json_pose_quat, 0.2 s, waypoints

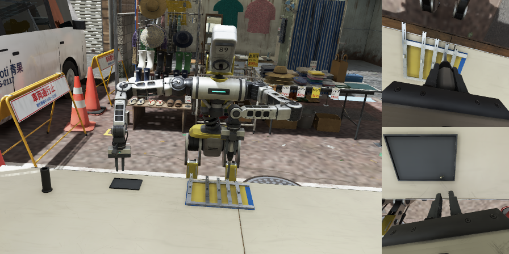R 335 -496 806, -1 0 -100, 20 -98 -1, 17. L 365 62 949, -1 0 -100, 3 100 0, 30. Base. Camera 1835 -142 1608, -94 0 -34, -2 100 5
{"right": {"position": [0.335, -0.496, 0.806], "rotation": [0.003, -0.995, -0.101, 0.005], "gripper": 0.017}, "left": {"position": [0.365, 0.062, 0.949], "rotation": [0.005, -0.014, -1.000, 0.001], "gripper": 0.030}, "base": [0.000, 0.000, 0.000]}

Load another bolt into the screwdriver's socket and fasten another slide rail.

{"right": {"position": [0.347, -0.494, 0.803], "rotation": [0.003, -0.997, -0.075, 0.005]}, "left": {"position": [0.365, 0.062, 0.943], "gripper": 0.000}}
